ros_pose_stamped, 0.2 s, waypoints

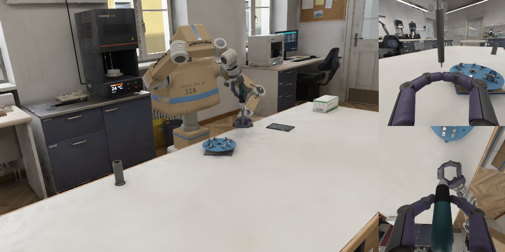R 451 9 267, 1 39 -92, -100 0 -1, 24, tips 0 -19 145, 0 21 146. L 454 7 95, 62 -79 0, -79 -62 1, 0, tips 0 6 129, 0 -5 131. Base. Camera 1536 -1216 643, -75 59 -31, 63 77 -7
right_pose: {position: {x: 0.4515, y: 0.0088, z: 0.2668}, orientation: {x: -0.694, y: 0.693, z: 0.135, w: 0.144}}
right_gripper: {position: 0.0239}
right_thumb: {thumb_x: 0.0000, thumb_y: -0.0193, thumb_z: 0.1454}
right_index: {index_x: 0.0000, index_y: 0.0212, index_z: 0.1456}
left_pose: {position: {x: 0.4545, y: 0.0067, z: 0.0949}, orientation: {x: 0.636, y: -0.306, z: 0.636, w: 0.311}}
left_gripper: {position: 0.0000}
left_thumb: {thumb_x: 0.0000, thumb_y: 0.0065, thumb_z: 0.1295}
left_index: {index_x: 0.0000, index_y: -0.0052, index_z: 0.1305}
base: {forward: 0.0000, left: 0.0000, turn_left: 0.000}

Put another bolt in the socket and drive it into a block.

right_pose: {position: {x: 0.4520, y: 0.0000, z: 0.2692}, orientation: {x: -0.687, y: 0.698, z: 0.137, w: 0.147}}
right_gripper: {position: 0.0091}
right_thumb: {thumb_x: 0.0000, thumb_y: 0.0093, thumb_z: 0.1306}
right_index: {index_x: 0.0000, index_y: -0.0189, index_z: 0.1231}
left_pose: {position: {x: 0.4464, y: 0.0131, z: 0.0973}, orientation: {x: 0.634, y: -0.308, z: 0.637, w: 0.312}}
left_gripper: {position: 0.0047}
left_thumb: {thumb_x: 0.0000, thumb_y: 0.0140, thumb_z: 0.1310}
left_index: {index_x: 0.0000, index_y: -0.0132, index_z: 0.1310}
base: {forward: 0.0000, left: 0.0002, turn_left: 0.000}
